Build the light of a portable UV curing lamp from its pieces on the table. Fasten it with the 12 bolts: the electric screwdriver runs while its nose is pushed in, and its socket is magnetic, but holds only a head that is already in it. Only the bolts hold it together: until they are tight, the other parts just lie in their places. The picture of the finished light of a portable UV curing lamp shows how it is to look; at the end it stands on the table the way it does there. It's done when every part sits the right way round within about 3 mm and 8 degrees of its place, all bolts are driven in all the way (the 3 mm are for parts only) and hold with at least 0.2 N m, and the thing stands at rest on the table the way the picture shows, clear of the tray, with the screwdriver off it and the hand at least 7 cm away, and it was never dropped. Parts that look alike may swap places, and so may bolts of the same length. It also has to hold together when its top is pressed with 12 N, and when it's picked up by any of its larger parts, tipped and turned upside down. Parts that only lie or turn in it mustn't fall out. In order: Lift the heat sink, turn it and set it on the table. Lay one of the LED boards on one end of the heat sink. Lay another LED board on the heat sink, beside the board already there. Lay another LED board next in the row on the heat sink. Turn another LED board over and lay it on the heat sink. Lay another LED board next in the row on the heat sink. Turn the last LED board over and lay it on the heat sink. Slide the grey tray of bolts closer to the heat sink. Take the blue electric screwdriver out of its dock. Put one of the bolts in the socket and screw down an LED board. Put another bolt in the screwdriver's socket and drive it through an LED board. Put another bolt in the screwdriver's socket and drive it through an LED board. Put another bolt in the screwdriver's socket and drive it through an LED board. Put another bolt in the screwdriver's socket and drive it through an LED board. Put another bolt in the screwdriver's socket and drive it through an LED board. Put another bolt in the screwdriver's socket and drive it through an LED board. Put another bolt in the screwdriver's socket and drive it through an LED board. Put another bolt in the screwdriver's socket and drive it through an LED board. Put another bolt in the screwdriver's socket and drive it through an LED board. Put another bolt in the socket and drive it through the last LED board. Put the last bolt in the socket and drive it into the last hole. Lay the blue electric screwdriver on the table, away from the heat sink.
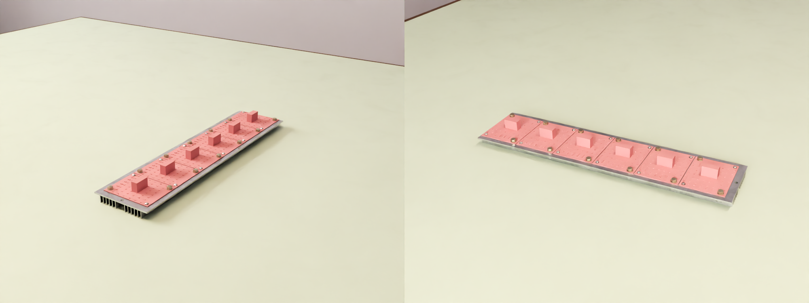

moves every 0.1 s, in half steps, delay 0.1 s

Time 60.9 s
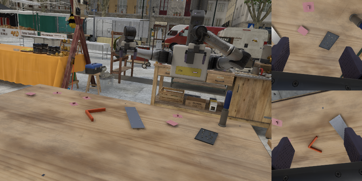C517 R490546601500600500595500469094e473536673 L592537545500600499595500469094e666527552

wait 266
B502500498
B509500492
B519500482
B531500471
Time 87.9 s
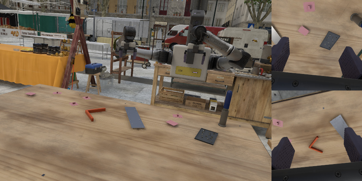C517 R489546602500600500595500468094e473536673 L590538544500600499594500467094e665527551

B542501462
B551503454
B558505447
B563507442
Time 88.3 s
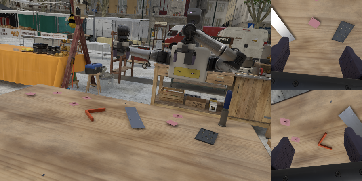C517 R476546600500600500590500457094e469536673 L570538531500600499590500457094e648527532

B567510439
B568513438
B568516437
B564518440
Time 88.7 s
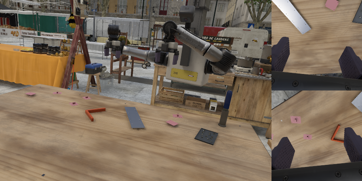C517 R460546599500600500581500442094e466536673 L540537514499600499581500441094e617527503

B558520443
B551521449
B543519456
B534516465
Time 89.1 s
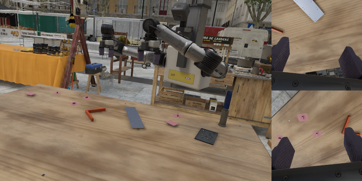C517 R450546599500600500571500430094e467536671 L516537503499600499571500429094e588527479

B524512474
B514508485
hold
hold
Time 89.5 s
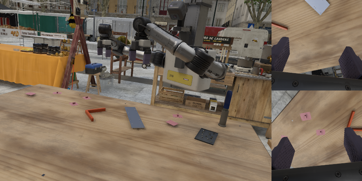C517 R447546600500600500566500425094e469536670 L506537499499600499566500425094e574527469

hold
hold
hold
hold
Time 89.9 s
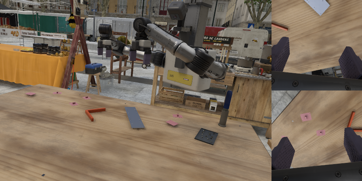C517 R447546600500600500566500425094e469536670 L507537499499600499566500425094e574527469

hold
hold
hold
hold
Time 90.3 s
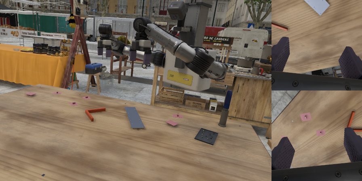C517 R447546600500600500566500425094e469536670 L507537499499600499566500425094e574527468

hold
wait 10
L501504503500498500500
L501516507500492500500e506492497
L501534516500484500500e514484494
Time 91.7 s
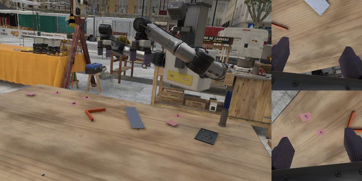C517 R447546600500600500566500425094e469536670 L507538499499600499566500425094e574527468

L501556528500474500500e516478495
L500576538500466500500e511484497
L502586544500460500500
L501590546502456501500
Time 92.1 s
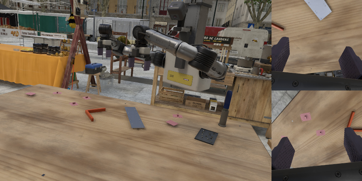C517 R447546600500600500566500425094e469536670 L507549504499600498578500438094e577524467

L500594547502456501500
L500592547500456500500e481536506
L500592547500456500500
L498592546500456500500
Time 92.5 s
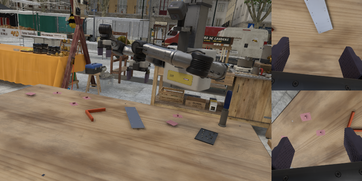C517 R447546600500600500566500425094e469536670 L507568514500600499594500465094e574531468

L498594546502456501500
L499592545502458501500
L501586541500460500500e478558516
Re500500500 L499574536500464500500
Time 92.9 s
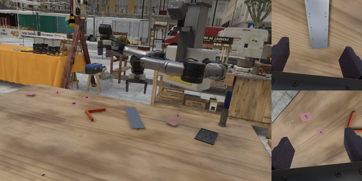C517 R447546600500600500566500425094e469536670 L506587523500600499600500496094e569540470

L500554525500474500500
L501532516500484500500
hold
hold
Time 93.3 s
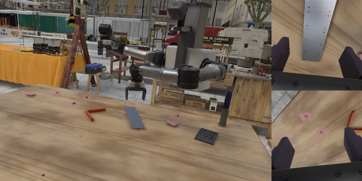C517 R447546600500600500566500425094e469535670 L507600529501600499599500516094e566548473

hold
hold
hold
hold
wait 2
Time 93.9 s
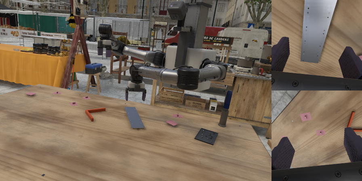C517 R447546600500600500566500425094e469536670 L507600529501600499599500517094e566548473

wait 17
L500506500
L501518498
L500536496
L499556493
L500572491
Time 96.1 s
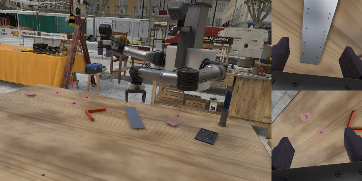C517 R447546600500600500566500425094e469536670 L507603529501600499599500516094e566550473

L500578491
L499570493
L499556497
L500540500
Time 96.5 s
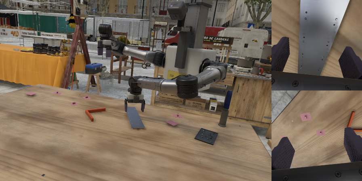C517 R447546600500600500566500425094e469536670 L507619527501600499599499517094e567559473

L500532500
L500526500
L500518500500498500500
L500512500
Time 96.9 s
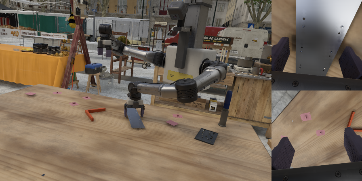C517 R447546600500600500566500425094e469536670 L507626527501600499599499517094e567564474

hold
hold
L499498502500500500460
L499500502500500500460
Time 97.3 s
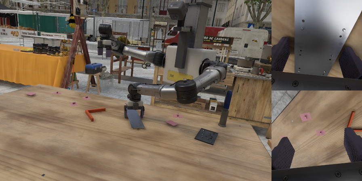C517 R447546600500600500566500425094e469536670 L507628527501600499598499517094e567565474

L500500500500500500460
hold
L500500500500500500460
L500500500500500500460
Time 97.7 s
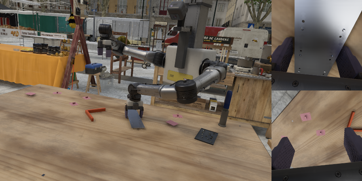C517 R447546600500600500566500425094e469536670 L507628527501600499598499517078e567565474

L500500500500500500460
L500500500500500500490
L500500500500500500490
L500500500500500500490
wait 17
L500498500
L500492500
L500480500
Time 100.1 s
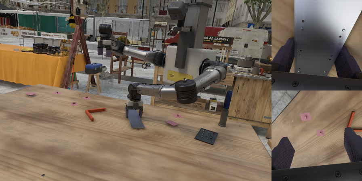C517 R447546600500600500566500425094e469536670 L507627527501600499598499517074e567565474

L499462497
L498448495500502500500e501464489
L500452482500518500500
L504468471500534500500
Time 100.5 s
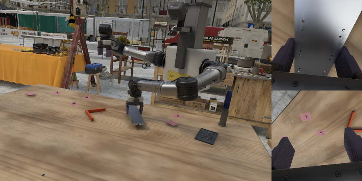C517 R447546600500600500566500425094e469536670 L507619527500600499599500516074e567561473

L505482460500546500500
L505492455499552502500
L504498453499556502500
L505500451500556500500e525488479
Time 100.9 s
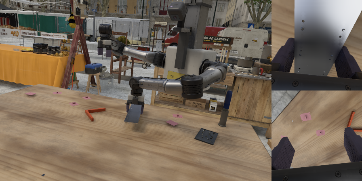C517 R447546600500600500566500425094e469536670 L508616518499600499598501481074e571557469

L505500451498554499500
L504500450498554499500
L503504454498556499500
L503510459499552502500
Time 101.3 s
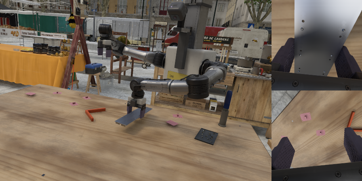C517 R447546600500600500566500425094e469536670 L509617508499600499583500444074e576555465

L504528471499536502500e515506492
L503544481
L502546492
L501538498
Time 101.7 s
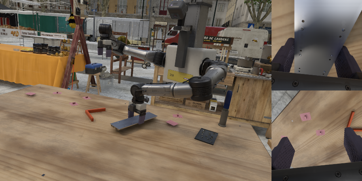C517 R447546600500600500566500425094e469535671 L509623503498600498569500428074e579557463

L502520501500500500500
L500510500
hold
hold
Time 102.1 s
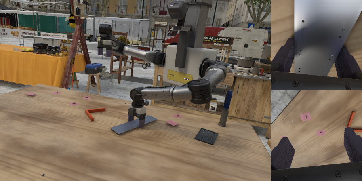C517 R447546600500600500566500425094e469535671 L510628503499600499569500428074e579560464

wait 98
L500500500500500500514
L500502500
hold
hold
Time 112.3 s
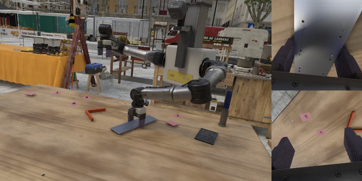C517 R447546600500600500566500425094e469535671 L510628503499600498569500428074e579560464

hold
hold
R500500500500500500482
R497508501 L500492500
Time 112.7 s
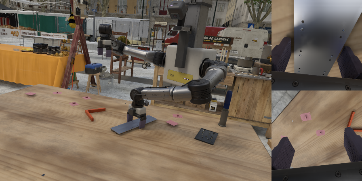C517 R447546600500600500566500425094e469535671 L510628503499600498569500428088e579560464

R495520502 L500482500
R490542506 L500466500
R481564510 L501448498
R474580516 L512436486
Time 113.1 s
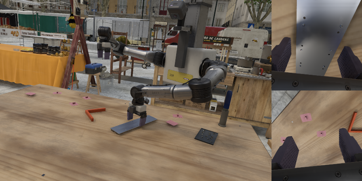C517 R445552601500600500566500425076e469537672 L510623503498600498569500428088e579559463

R470588518 L528432467e537456472
R471594516 L545436449
R471596516 L558442436
R469594516 L563448431
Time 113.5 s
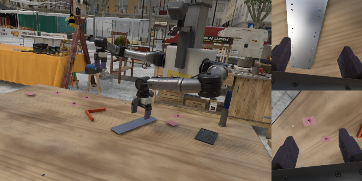C517 R439571604500600500566500425076e471543676 L516609495498600498569500428088e586551458

R467594516 L561452430e583468467
R466594514e503516504 L561450430
R468594515500498500500 L562448429501500498500
R468590515 L563446427
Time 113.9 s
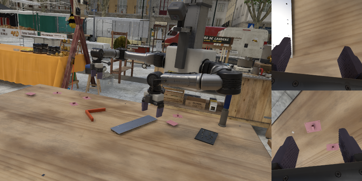C517 R432590607500600500566500425076e473548678 L530598481498600498569500428088e604544451

R470588514 L563450427
R477568510 L562448429
R485548508 L558450431
R491524504 L546460443
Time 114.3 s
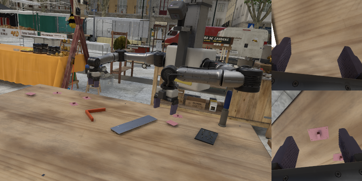C517 R427607610501600500567500426076e472551677 L543588466498600499569500428088e621539448

R496510503 L533472459
L518486478
hold
R500498500 L501500498500500500500
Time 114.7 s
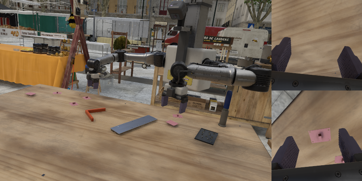C517 R426609610500600500567500426076e472551677 L549582459499600499569500428088e631538448

hold
hold
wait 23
R498502499500500500460
R492508494500500500460
